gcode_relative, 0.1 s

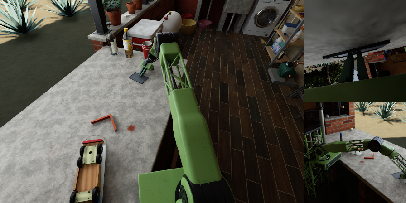R 977 160 9, -55 61 -57, -74 -67 0, 10. Base. Head -8 48. Camera 18 184 740, 66 -9 -74, -14 -99 0

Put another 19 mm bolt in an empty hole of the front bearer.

G91 G1 X-0.2 Y0.3 Z-1.1 A0.0 B0.0 C0.0 S5.0
